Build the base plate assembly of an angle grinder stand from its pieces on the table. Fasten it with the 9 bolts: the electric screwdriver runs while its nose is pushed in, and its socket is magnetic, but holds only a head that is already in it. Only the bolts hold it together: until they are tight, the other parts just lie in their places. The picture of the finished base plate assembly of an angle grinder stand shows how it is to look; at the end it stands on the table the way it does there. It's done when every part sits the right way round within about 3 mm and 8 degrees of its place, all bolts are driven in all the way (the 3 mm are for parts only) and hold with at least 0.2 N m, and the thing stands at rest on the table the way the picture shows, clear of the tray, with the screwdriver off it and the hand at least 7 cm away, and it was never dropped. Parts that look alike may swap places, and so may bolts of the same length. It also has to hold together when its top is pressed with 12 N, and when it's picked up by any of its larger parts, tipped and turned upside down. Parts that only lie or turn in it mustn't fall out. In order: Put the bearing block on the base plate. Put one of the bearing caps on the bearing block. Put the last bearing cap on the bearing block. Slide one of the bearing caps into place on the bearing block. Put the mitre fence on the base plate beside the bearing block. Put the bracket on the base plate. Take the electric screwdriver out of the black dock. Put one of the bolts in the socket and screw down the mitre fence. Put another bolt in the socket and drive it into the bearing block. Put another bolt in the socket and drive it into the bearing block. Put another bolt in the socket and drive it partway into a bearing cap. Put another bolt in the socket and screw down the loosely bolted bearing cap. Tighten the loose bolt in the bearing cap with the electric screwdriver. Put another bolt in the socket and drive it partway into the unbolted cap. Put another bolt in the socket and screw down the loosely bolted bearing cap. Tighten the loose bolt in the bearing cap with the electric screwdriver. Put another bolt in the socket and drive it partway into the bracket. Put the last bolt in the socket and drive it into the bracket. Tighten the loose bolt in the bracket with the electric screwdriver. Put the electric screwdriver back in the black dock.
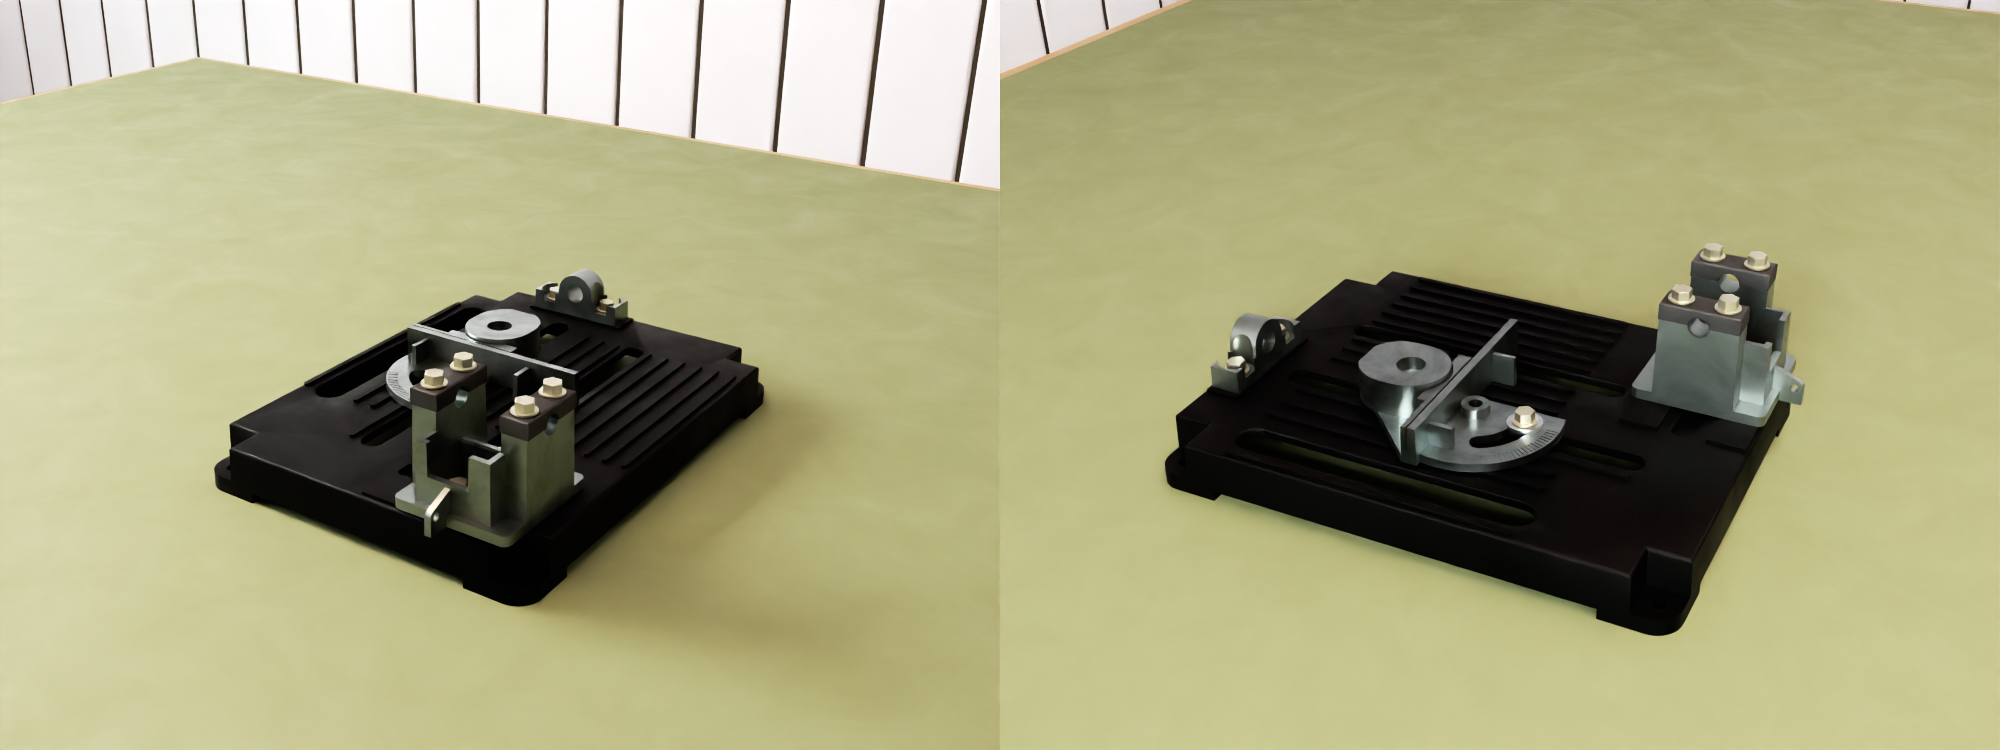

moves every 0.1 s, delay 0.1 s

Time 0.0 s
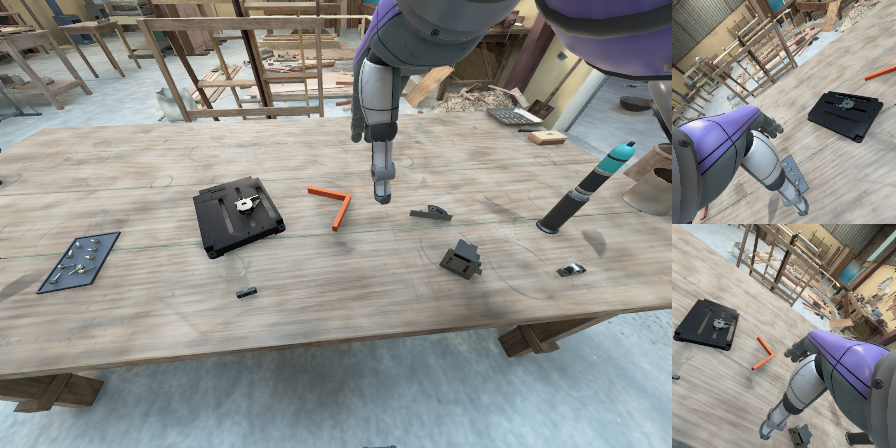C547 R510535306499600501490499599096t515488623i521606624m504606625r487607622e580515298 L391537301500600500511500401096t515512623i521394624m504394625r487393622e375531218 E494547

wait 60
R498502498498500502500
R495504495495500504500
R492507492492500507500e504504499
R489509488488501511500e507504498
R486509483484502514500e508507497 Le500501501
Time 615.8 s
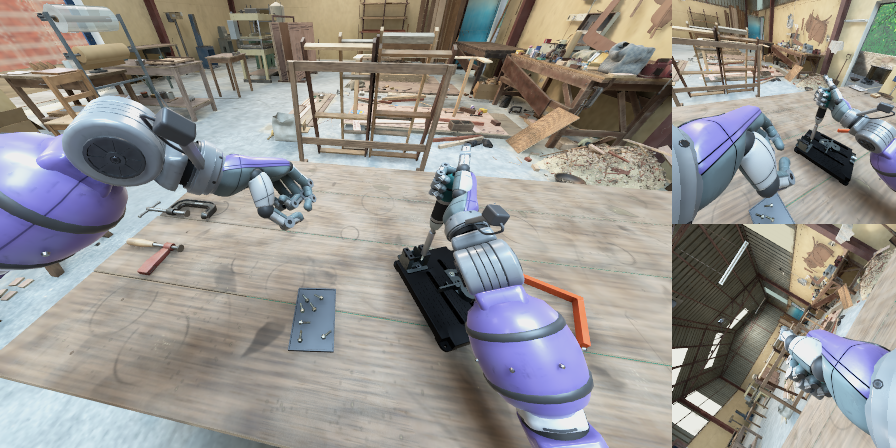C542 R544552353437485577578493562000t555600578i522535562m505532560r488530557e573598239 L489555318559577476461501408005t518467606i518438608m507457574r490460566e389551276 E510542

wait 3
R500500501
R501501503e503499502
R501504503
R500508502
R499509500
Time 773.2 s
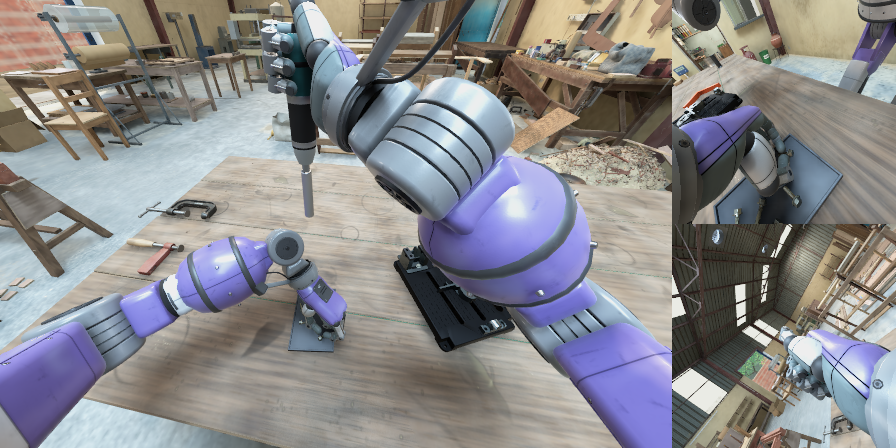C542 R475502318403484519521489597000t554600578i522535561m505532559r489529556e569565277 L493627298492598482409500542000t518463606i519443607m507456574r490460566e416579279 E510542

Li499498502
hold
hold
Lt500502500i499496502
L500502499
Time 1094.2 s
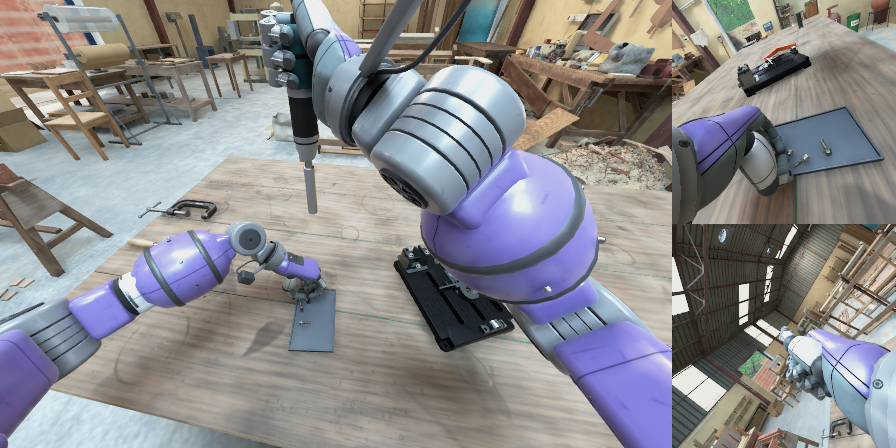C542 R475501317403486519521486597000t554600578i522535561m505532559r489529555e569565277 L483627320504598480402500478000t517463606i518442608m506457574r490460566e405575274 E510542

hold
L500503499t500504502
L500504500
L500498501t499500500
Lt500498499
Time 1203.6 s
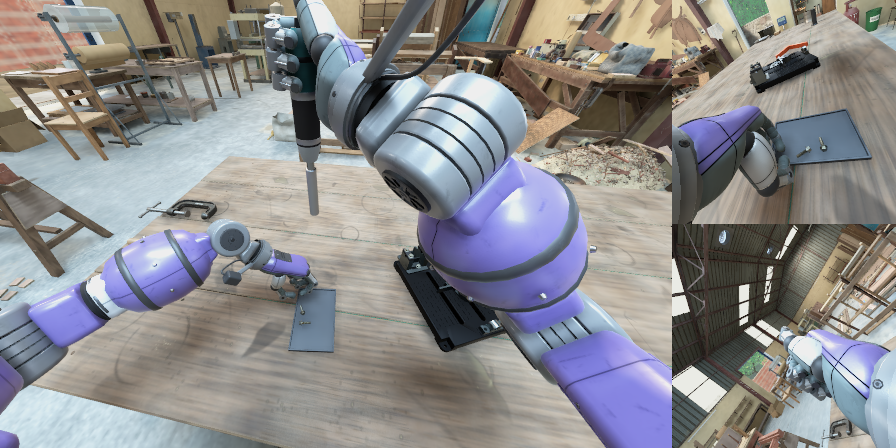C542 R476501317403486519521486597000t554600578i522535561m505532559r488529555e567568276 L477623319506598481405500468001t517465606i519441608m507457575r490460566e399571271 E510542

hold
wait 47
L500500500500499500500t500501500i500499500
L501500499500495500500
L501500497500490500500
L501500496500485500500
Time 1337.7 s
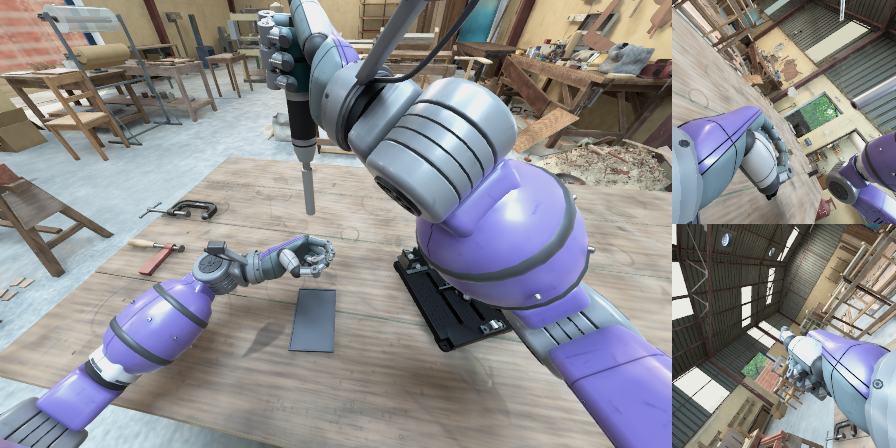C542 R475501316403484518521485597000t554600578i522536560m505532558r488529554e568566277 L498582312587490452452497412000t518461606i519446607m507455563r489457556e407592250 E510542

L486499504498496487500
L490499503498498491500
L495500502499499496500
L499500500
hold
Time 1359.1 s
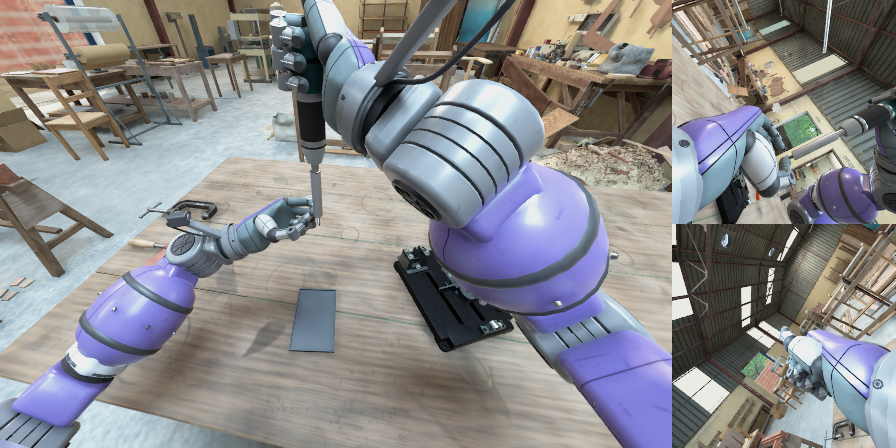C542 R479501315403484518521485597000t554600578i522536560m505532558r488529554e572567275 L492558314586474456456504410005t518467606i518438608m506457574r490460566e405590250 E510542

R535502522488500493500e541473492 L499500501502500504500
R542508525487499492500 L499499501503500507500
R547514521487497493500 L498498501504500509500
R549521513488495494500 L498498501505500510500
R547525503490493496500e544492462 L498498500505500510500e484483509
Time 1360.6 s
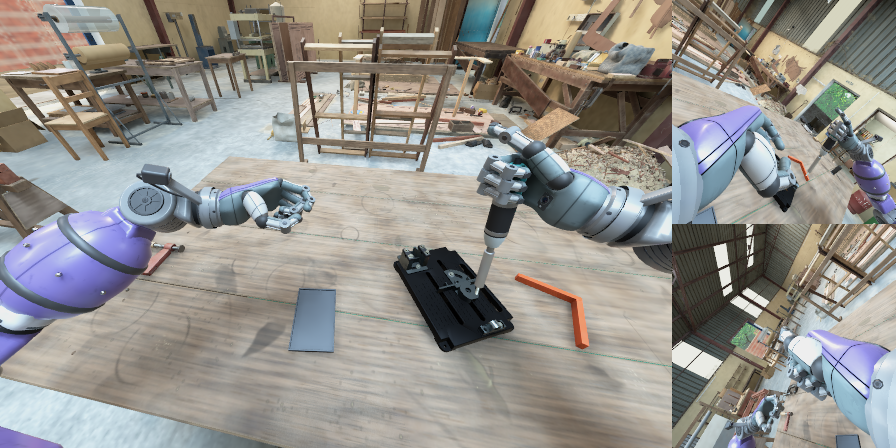C542 R545537310400493501501504600000t554600578i522536560m505533558r488530553e613569220 L489557315586525457454504411005t518467606i518438608m506457574r490460566e390568260 E510542

R533531474510501504500 L499498500505500509500
R529528477509501503500 L499499500504500508500
R522525482507500502500 L499499500503500506500
R512522489504500501500
R505520494502499501500r500502497
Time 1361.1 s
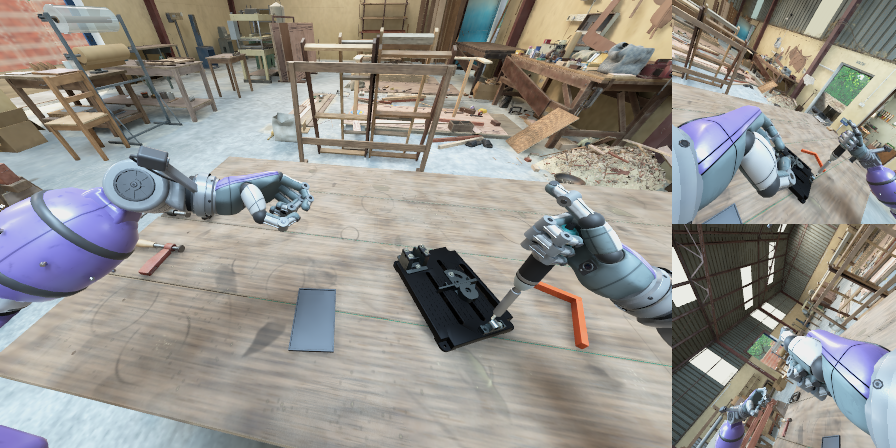C542 R562552298401486501503488599000t554600578i522537560m505533558r488530553e601585204 L488557316581542459454504411005t518467606i518438608m506457574r490460566e387562263 E510542

R502517497501499500500 L500500500
R501515499
R499508499
hold
hold
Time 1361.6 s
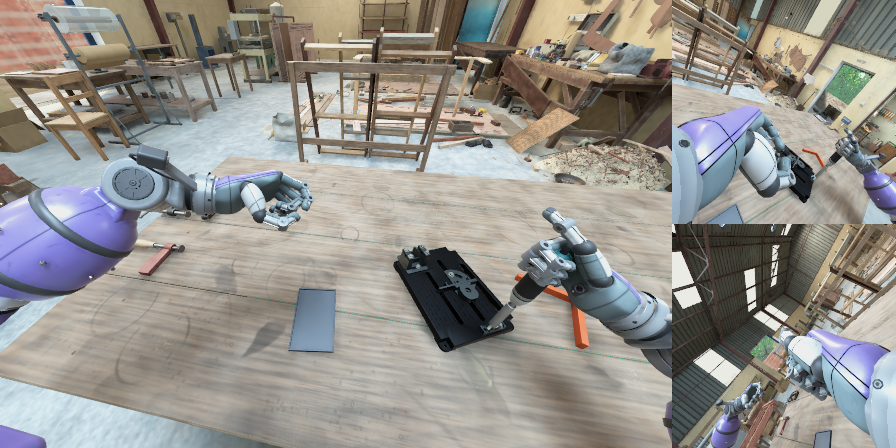C542 R564560296401485501503486599000t554600578i522537560m505533558r489530553e596589202 L488557316581542459454504411005t518467606i518438608m506457574r490460566e387561263 E510542

hold
hold
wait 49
R500500501
R499502502
R498502503
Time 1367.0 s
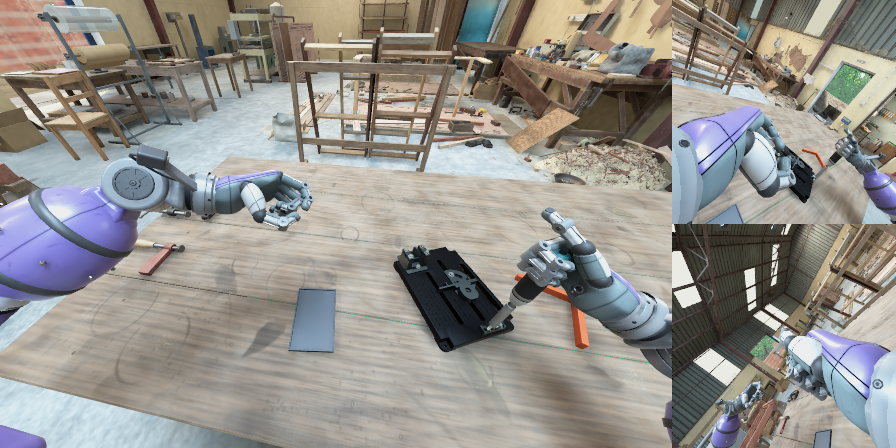C542 R564560296401485500502486599000t554600578i522537560m505533558r489530553e596589202 L488557316581542459454504411005t518467606i518438608m506457574r490460566e387561263 E510542

hold
hold
L500500500
hold
hold
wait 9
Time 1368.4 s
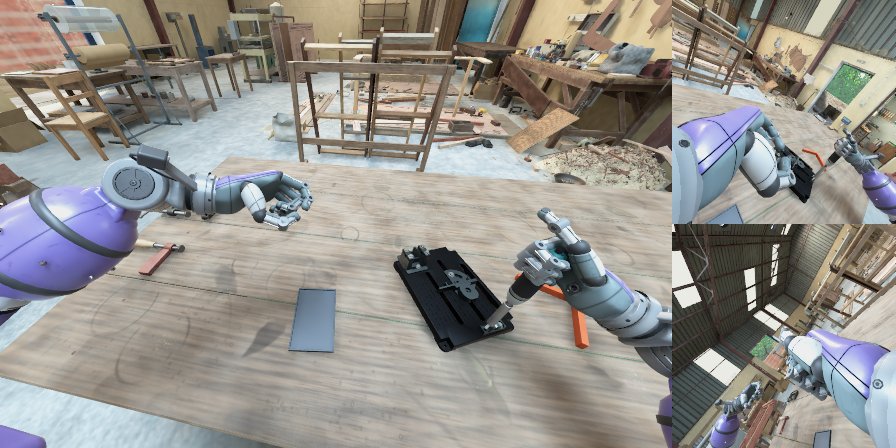C542 R563560297401485500502486599000t554600578i522537560m505533558r489530553e596589203 L488557316581542459454504411005t518467606i518438608m506457574r490460566e387561263 E510542

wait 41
R500500499
R499501499
R499502499
R500503500
R500503500
R500502500
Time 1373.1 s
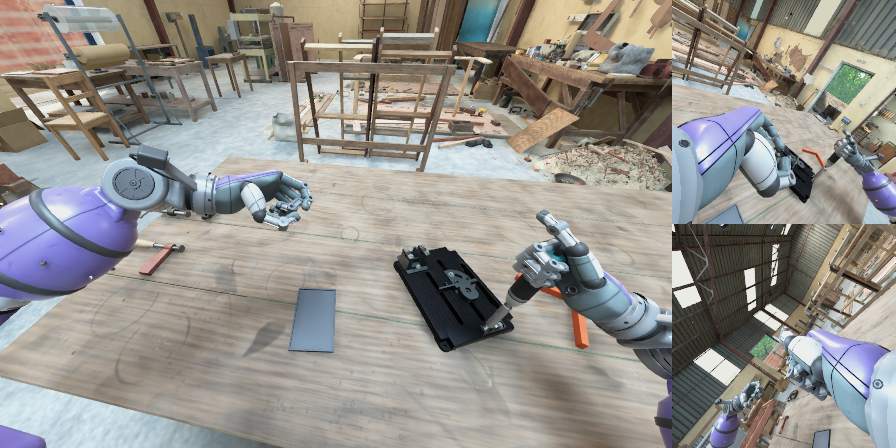C542 R563561297401485500503486599000t554600578i522537560m505533558r489530553e596590202 L488557316581542459454504411005t518467606i518438608m506457574r490460566e387561263 E510542

R500503500
R500503500
R499504500
R500504500
R500503500
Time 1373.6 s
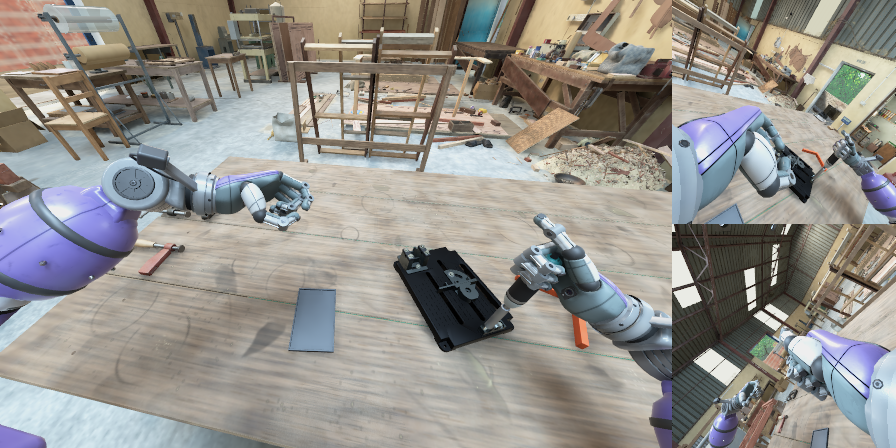C542 R563563297401485500502486599000t554600578i522537560m505533558r489530553e595590202 L488557316581542459454504411005t518467606i518438608m506457574r490460566e387561263 E510542

R500502500
R500501499
R500501499
hold
hold
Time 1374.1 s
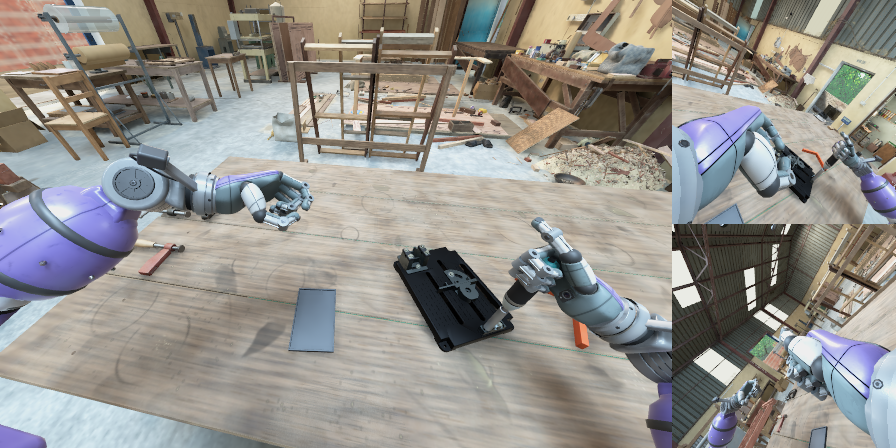C542 R563565297401485500502486599000t554600578i522537560m505533558r489530553e594591202 L488557316581542459454504411005t518467606i518438608m506457574r490460566e387561263 E510542

R500500500
hold
R500500500
hold
R500501500
hold
hold
R500500500
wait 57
R500501500
R500502500
R500503500
hold
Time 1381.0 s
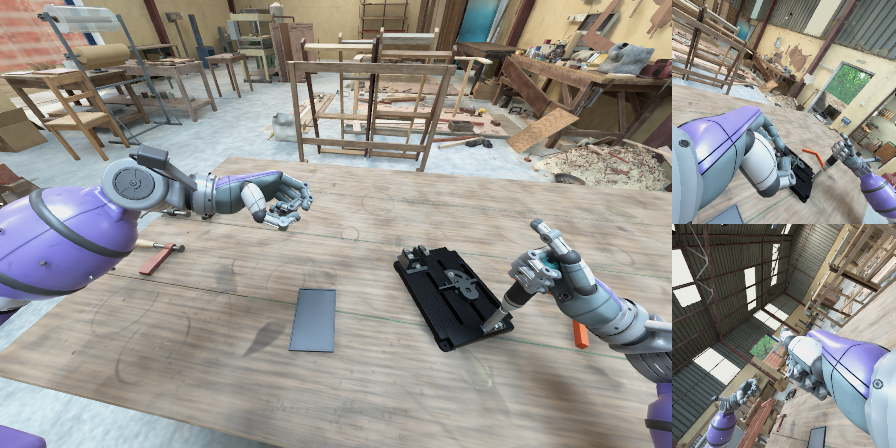C542 R563565297401486500502486599000t554600578i522537560m505533558r489530553e594591202 L488557316581542459454504411005t518467606i518438608m506457574r490460566e388561263 E510542

R500503500
R500503500
R500504500
hold
hold
R500503501
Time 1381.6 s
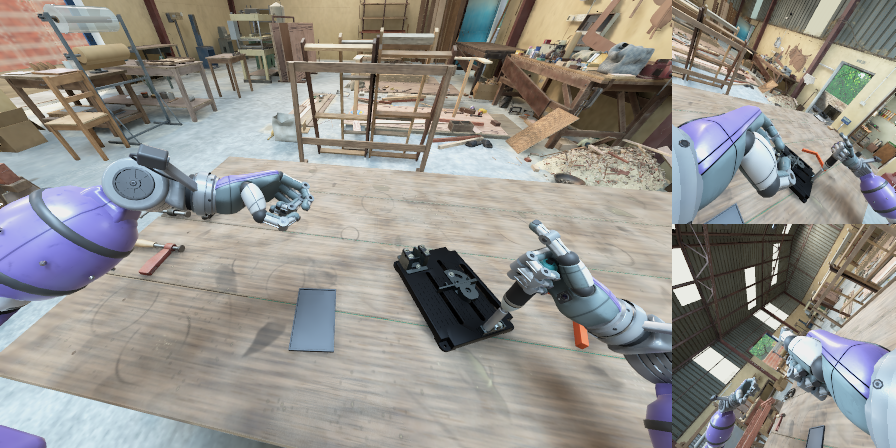C542 R563566297401487500502485599000t554600578i522537560m505533558r489530553e594591202 L488557316581542459454504411005t518467606i518438608m506457574r490460566e388561263 E510542

hold
R500504500
hold
hold
R501503501
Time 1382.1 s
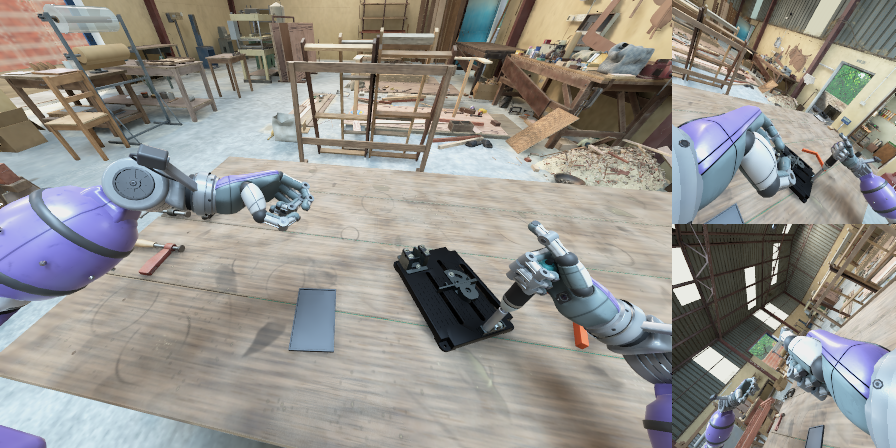C542 R563566297401487500502485599000t554600578i522537560m505533558r489530553e594591202 L488557316581542459454504411005t518467606i518438608m506457574r490460566e388561263 E510542

hold
R500504500
hold
hold
hold
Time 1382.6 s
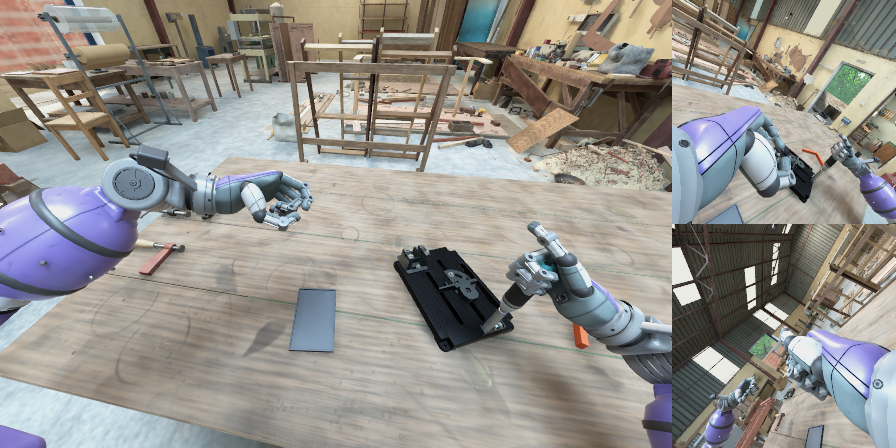C542 R563567297401487500502485599000t554600578i522537560m505533558r489530553e594591202 L488557316581542459454504411005t518467606i518438608m506457574r490460566e388561263 E510542

hold
R501504501
hold
hold
R500503500
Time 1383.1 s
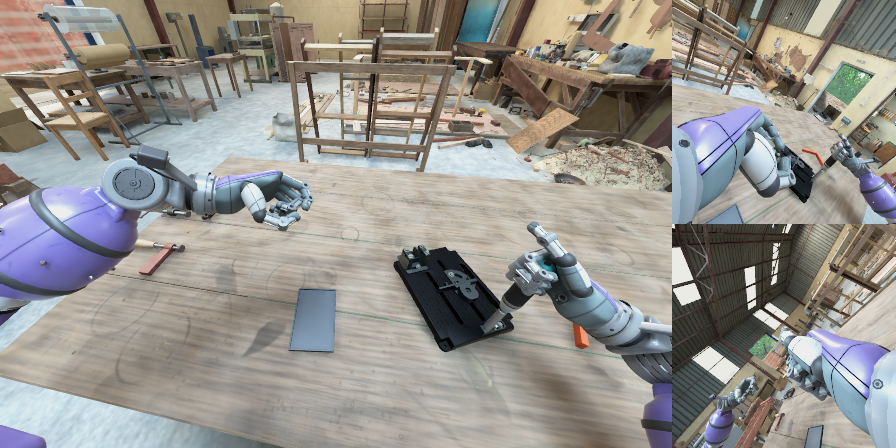C542 R563567297401487500502485599000t554600578i522537560m505533558r489530553e594591202 L488557316581542459454504411005t518467606i518438608m506457574r490460566e388561263 E510542

hold
R500504500
hold
hold
hold
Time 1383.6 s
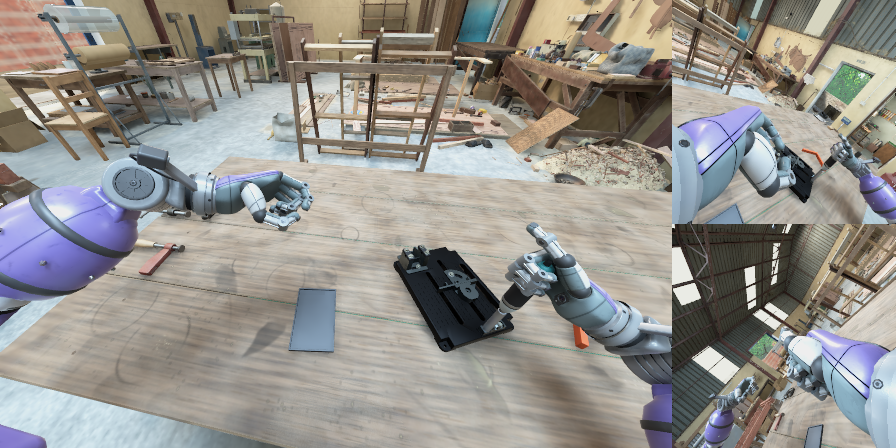C542 R563567297401487500502485599000t554600578i522537560m505533558r489530553e594591202 L488557316581542459454504411005t518467606i518438608m506457574r490460566e388561263 E510542

R501504501
hold
hold
hold
hold
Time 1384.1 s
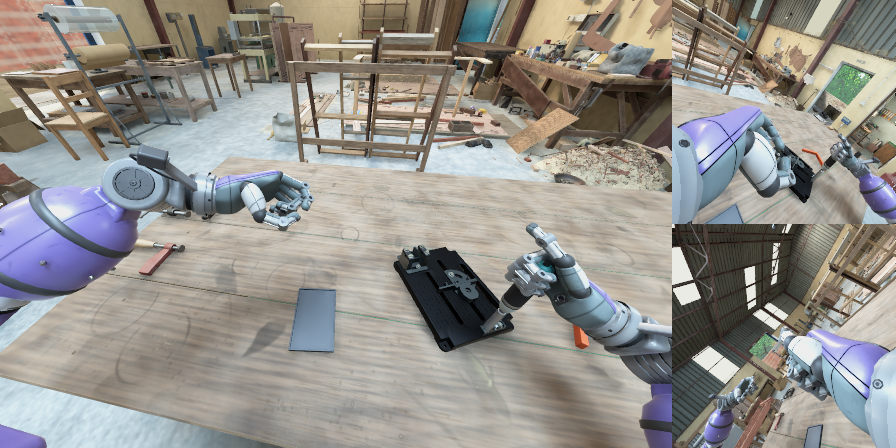C542 R563568297401487500502485599000t554600578i522537560m505533558r489530553e594591202 L488557316581542459454504411005t518467606i518438608m506457574r490460566e388561263 E510542

R500504500
hold
Rr500502498
R501503501
hold
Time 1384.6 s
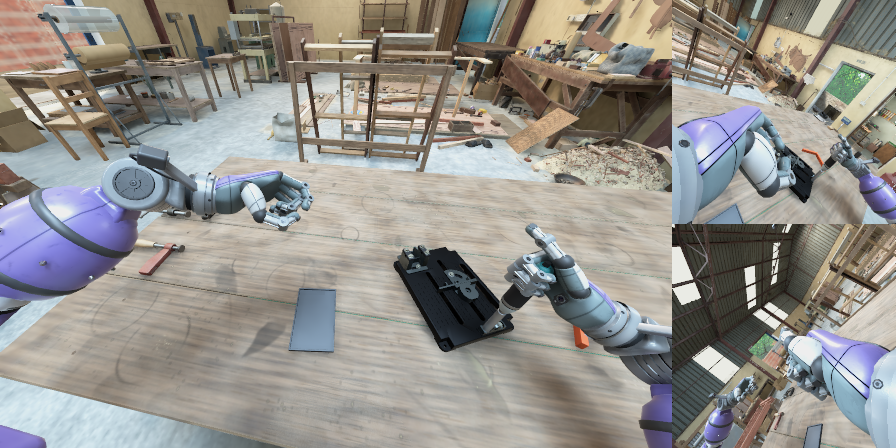C542 R563568297401487500502485599000t554600578i522537560m506533557r489530553e594591202 L488557316581542459454504411005t518467606i518438608m506457574r490460566e388561263 E510542

Rr499502497e460528516
hold
R499505501
R500503500
R501499500
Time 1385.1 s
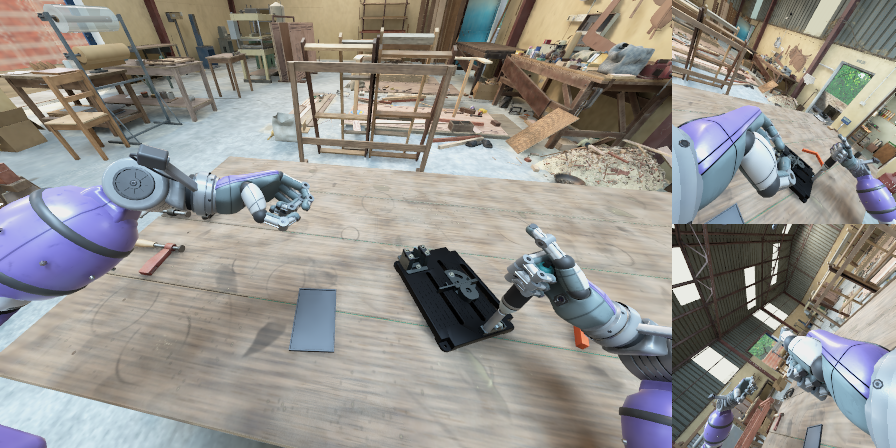C542 R563568297401487500502485599000t554600578i522537560m506533557r489529553e584598207 L488557316581542459454504411005t518467606i518438608m506457574r490460566e388561263 E510542

R501494500
R501490500
R500486500
R499485500
R500487500
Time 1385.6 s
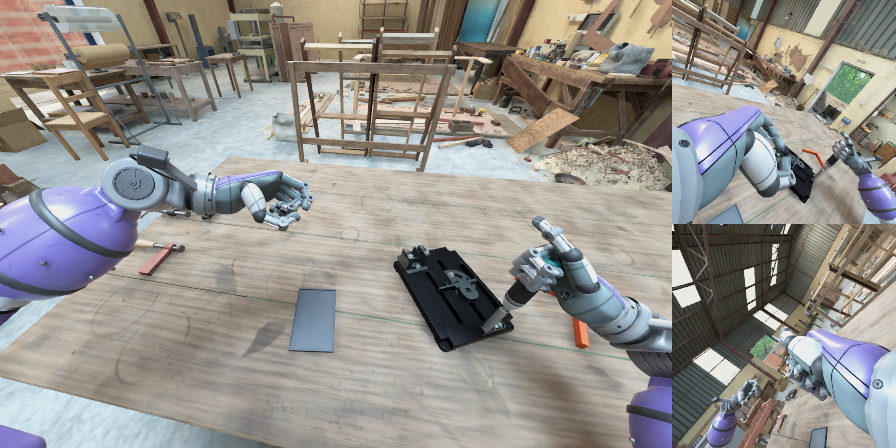C542 R563563297401486500502486599000t554600578i522536560m505533557r488529553e585598207 L488557316581542459454504411005t518467606i518438608m506457574r490460566e387561263 E510542

R504489500
R508492501
R510496503
R511499503
R512500503
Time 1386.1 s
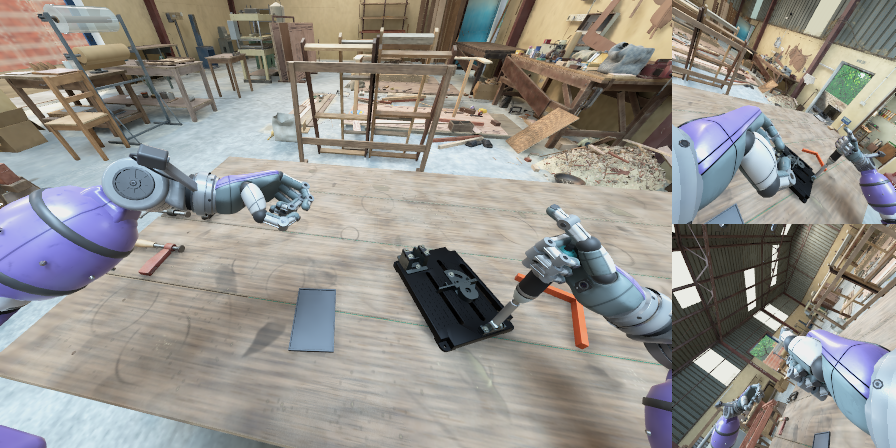C542 R566559298401485501503486599000t554600578i522536560m505533557r488529553e588596208 L488557316581542459454504411005t518467606i518438608m506457574r490460566e387561263 E510542

R513500503
R510503503
R505506502
R501508501
R500508500
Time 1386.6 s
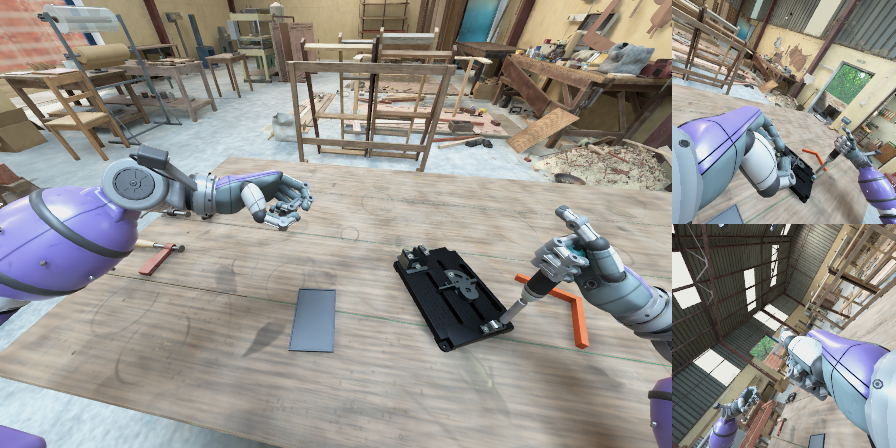C542 R571561299401485500503486599000t554600578i522536560m505533557r488529553e589595211 L488557316581542459454504411005t518467606i518438608m506457574r490460566e387561263 E510542

R499506500
hold
hold
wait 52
R501500500
R502501500
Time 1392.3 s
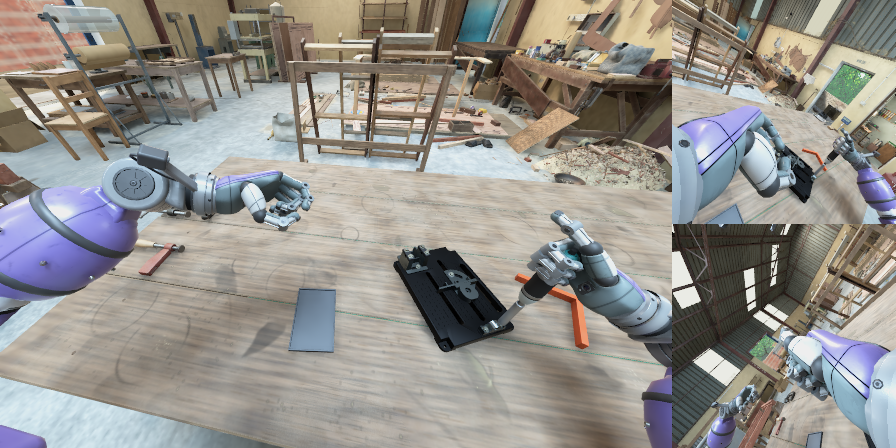C542 R571563299401485500503486599000t554600578i522536560m505533557r488529552e589596211 L488557316581542459454504411005t518467606i518438608m506457574r490460566e387561263 E510542

R501501500
R500501500
R500502500
R500503500
R500502500
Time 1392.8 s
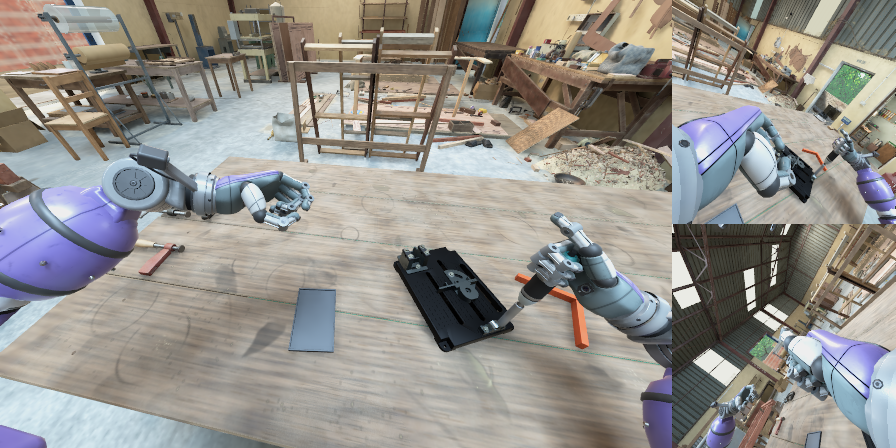C542 R572564299401485500503486599000t554600578i522536560m505533557r488529552e589596211 L488557316581542459454504411005t518467606i518438608m506457574r490460566e387561263 E510542

R500502500
R500502500
R499502500
R499502500
R500503500
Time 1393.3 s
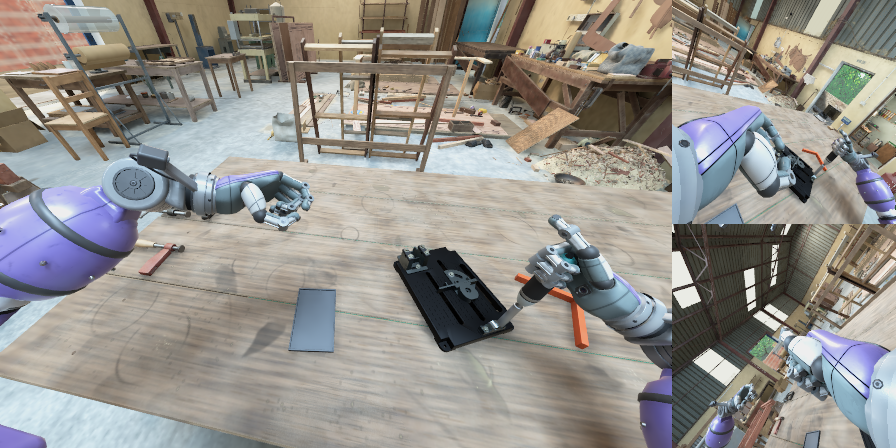C542 R571566299401486500502486599000t554600578i522536560m505533557r488529552e588596211 L488557316581542459454504411005t518467606i518438608m506457574r490460566e388561263 E510542

hold
R500501500
R500502500
hold
R500503500
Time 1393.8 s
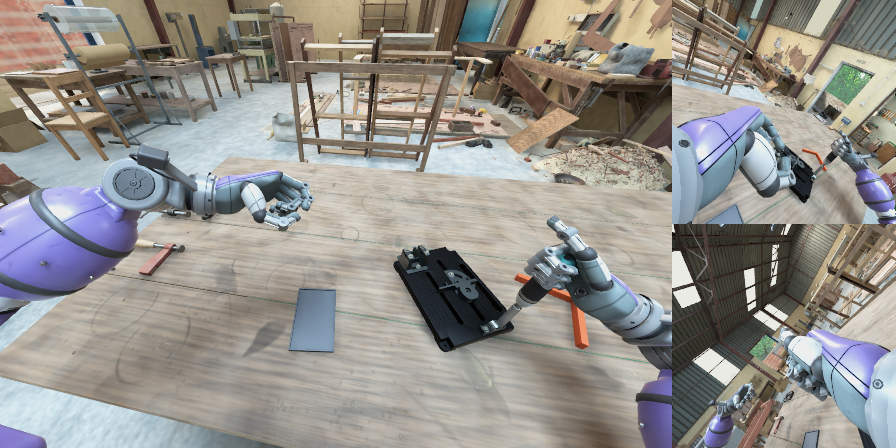C542 R572566299401486500502486599000t554600578i522536560m505533557r489529552e588596211 L488557316581542459454504411005t518467606i518438608m506457574r490460566e388561263 E510542

hold
R500503501
R500503501
R500503500
hold
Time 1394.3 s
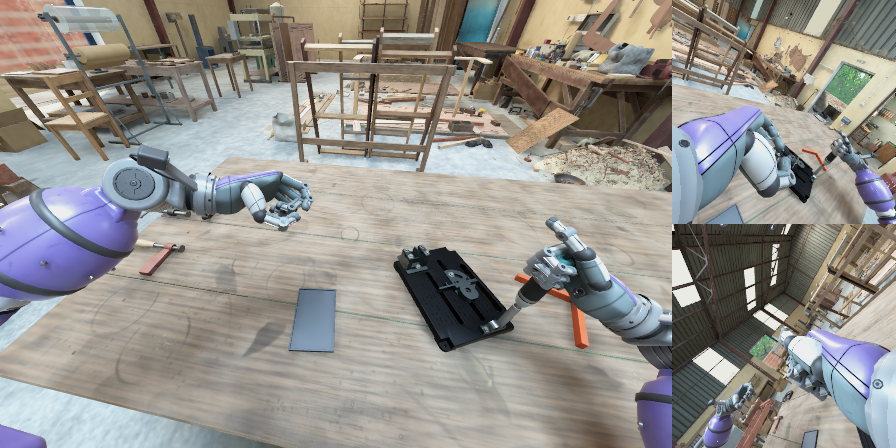C542 R571567299401486500502486599000t554600578i522536560m505533557r489529553e588596211 L488557316581542459454504411005t518467606i518438608m506457574r490460566e388562263 E510542

R500504500
hold
R501504500
R501504500
hold
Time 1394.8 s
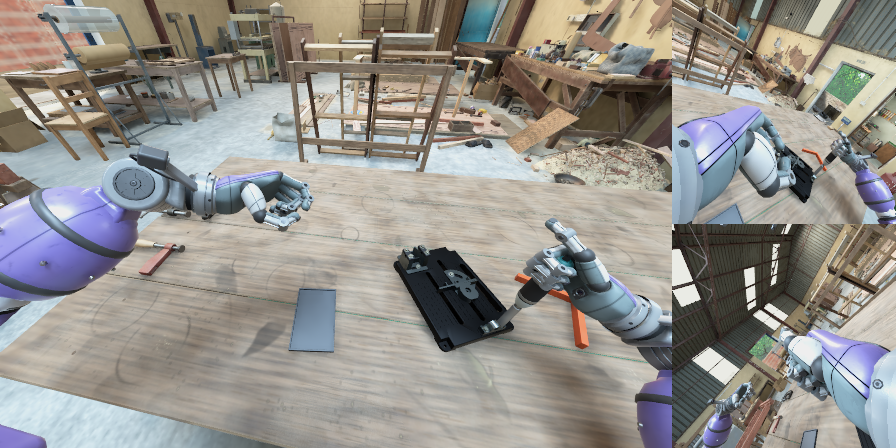C542 R572567299401487500502486599000t554600578i522536560m505533557r489529553e588596211 L488557316581542459454504411005t518467606i518438608m506457574r490460566e388562263 E510542

R500504500
R500505500
hold
hold
hold
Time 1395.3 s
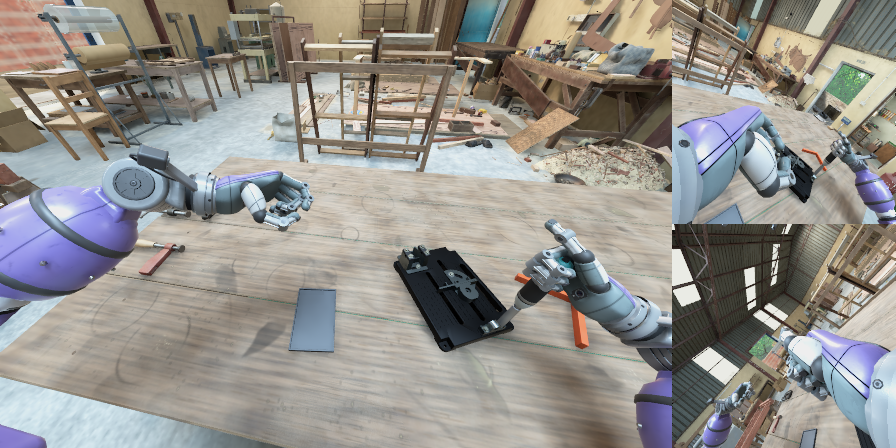C542 R571568299401487500502485599000t554600578i522536560m505533557r489529553e588596211 L488557316581542459454504411005t518467606i518438608m506457574r490460566e388562263 E510542

hold
hold
hold
hold
hold
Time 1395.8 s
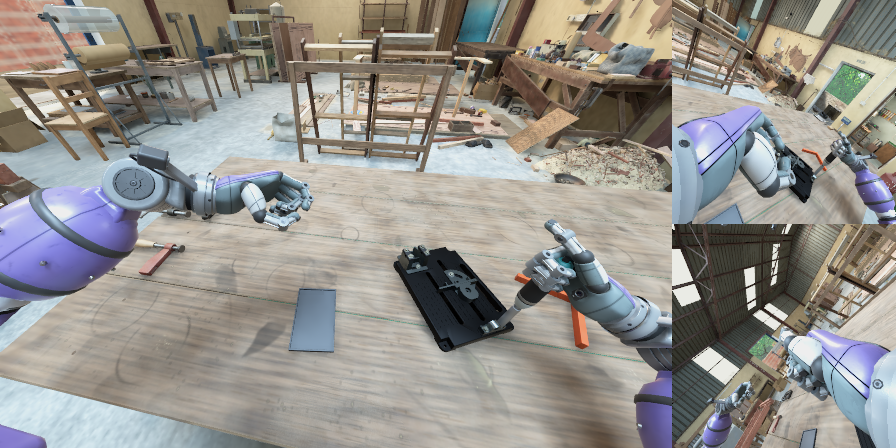C542 R571568299401487500502485599000t554600578i522536560m506532556r489529552e588596211 L488557316581542459454504411005t518467606i518438608m506457574r490460566e388561263 E510542

hold
Rr500502497
hold
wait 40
R500501501
R500497501500500501500
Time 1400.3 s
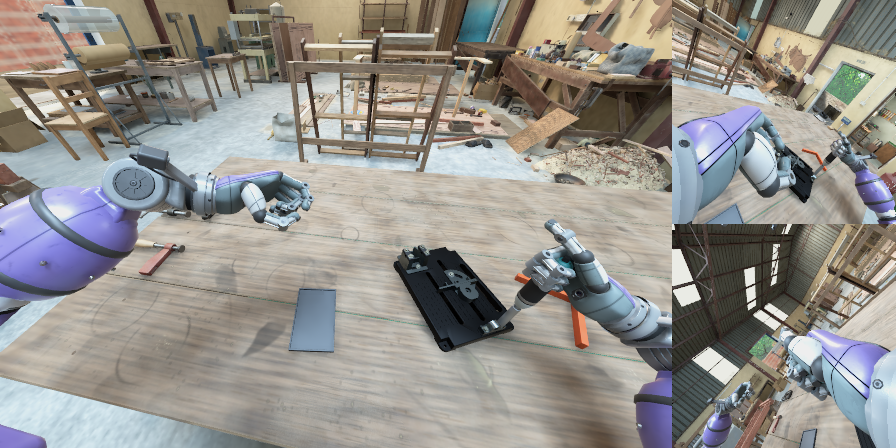C542 R571568299401487500502485599000t554600578i522537560m506532557r489529553e588596211 L488557316581542459454504411005t518467606i518438608m506457574r490460566e388561263 E510542

R500493501500500500500
R500489500
R500482499
R501479499
R501473500
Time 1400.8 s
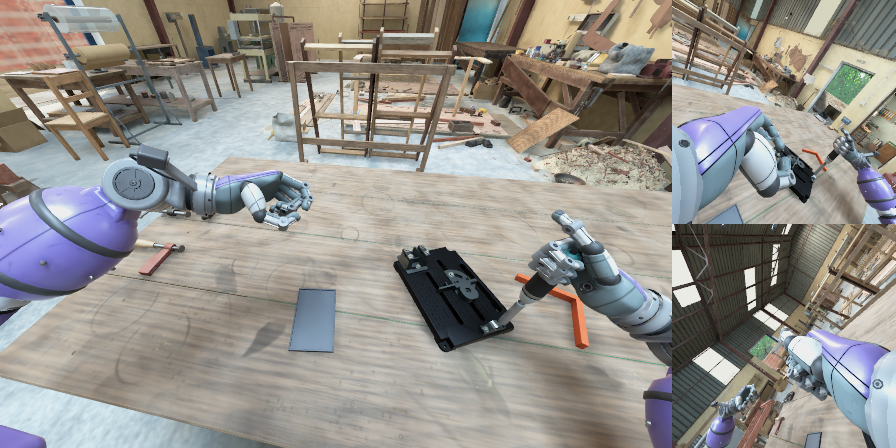C542 R571562299401486500502486599000t554600578i522537560m505532557r489529552e589595211 L488557316581542459454504411005t518467606i518438608m506457574r490460566e387561263 E510542

R500467499
R500463498500500500500
R501461498
R502463499
R501468500500500501500
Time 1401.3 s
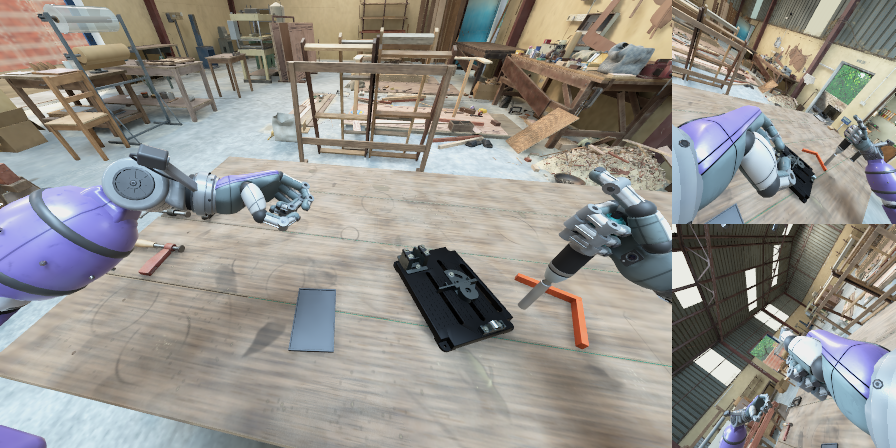C542 R572543299401486500502486599000t554600578i522537560m505532557r489529552e595591213 L488557316581542459454504411005t518467606i518438608m506457574r490460566e388561263 E510542

R500479500
R499490500
hold
R500500500
hold
hold
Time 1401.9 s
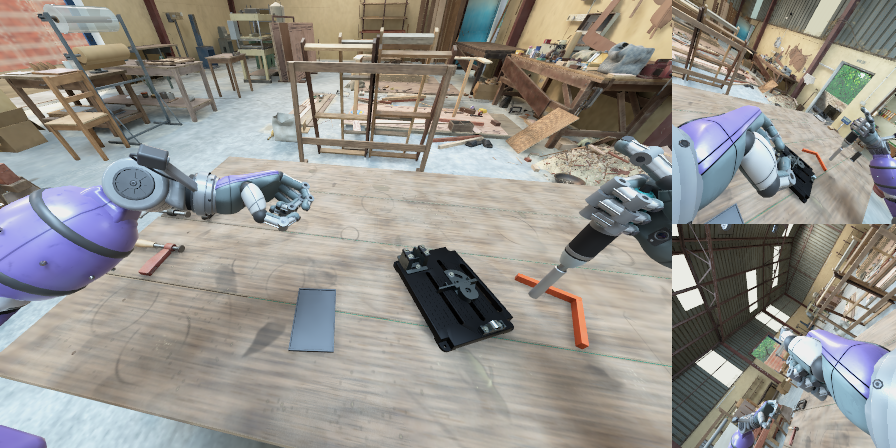C542 R572536299401485500503486599000t554600578i522537560m505532557r489529552e599588215 L488557316581542459454504411005t518467606i518438608m506457574r490460566e387561263 E510542

hold
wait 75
B500498500
B500496500
B500493500
B499491500
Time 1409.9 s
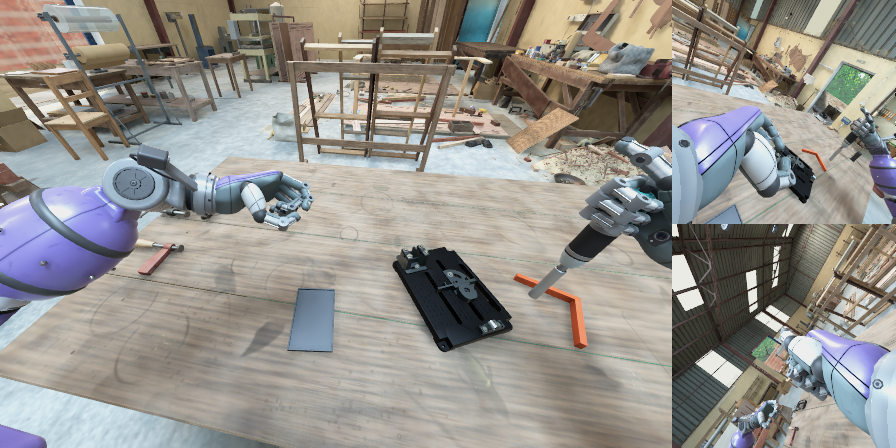C542 R574533298401485500502486599000t554600578i522537560m505532557r489529552e601585214 L490555314581542460454504411005t518467606i518438608m506457574r490460566e389559260 E510542

B499489500
R500499499500500499500 B499486500
B499484500
B499482500
R500500500 B499480500
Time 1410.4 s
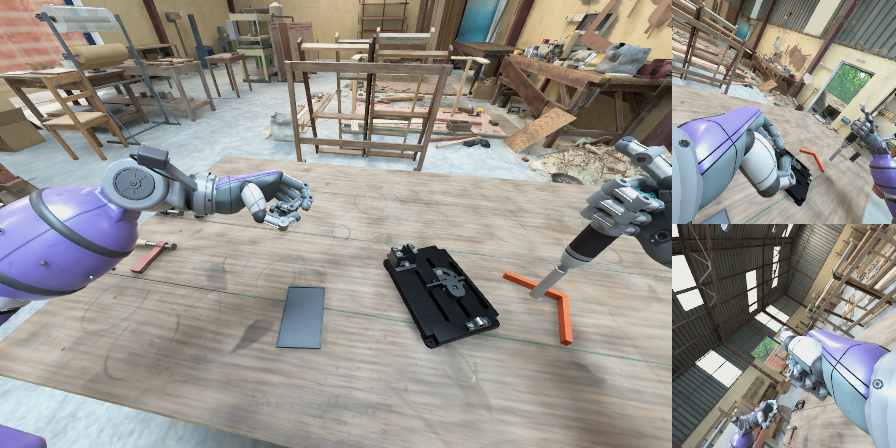C542 R572533302401485500502486599000t554600578i522537560m505532557r489529552e598585219 L488555319581542460454504411005t518467606i518438608m506457574r490460566e386559265 E510542

B499477500
B499475500
B498474500
B498473500
B498471500
